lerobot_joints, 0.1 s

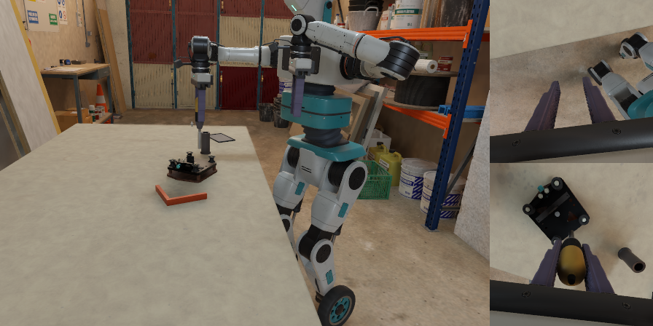R joints 90 33 -83 93 89 -97 -104, 491 -149 207, 1 -1 -100, -28 -96 0, 34. L joints 96 53 -73 128 -73 105 45, 331 200 278, 0 0 -100, -54 -84 0, 40. Torso joints 362. Base. Camera 1126 1052 491, -55 -77 -32, -82 57 4
{"right_j1.pos": 89.8, "right_j2.pos": 33.1, "right_j3.pos": -82.5, "right_j4.pos": 92.9, "right_j5.pos": 89.5, "right_j6.pos": -97.4, "right_j7.pos": -104.3, "right_grip.pos": 27, "left_j1.pos": 96.5, "left_j2.pos": 53.0, "left_j3.pos": -73.0, "left_j4.pos": 127.9, "left_j5.pos": -73.0, "left_j6.pos": 104.7, "left_j7.pos": 44.8, "left_grip.pos": 31, "t1.pos": 361.6, "forward.pos": 0.0, "left.pos": 0.0, "turn_left.pos": 0.0}

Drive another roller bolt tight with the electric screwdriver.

{"right_j1.pos": 89.7, "right_j2.pos": 30.2, "right_j3.pos": -82.0, "right_j4.pos": 95.2, "right_j5.pos": 89.8, "right_j6.pos": -97.8, "right_j7.pos": -99.0, "right_grip.pos": 19, "left_j1.pos": 96.5, "left_j2.pos": 53.0, "left_j3.pos": -73.1, "left_j4.pos": 127.9, "left_j5.pos": -73.0, "left_j6.pos": 104.7, "left_j7.pos": 44.8, "left_grip.pos": 31, "t1.pos": 361.7, "forward.pos": 0.0, "left.pos": 0.0, "turn_left.pos": 0.0}
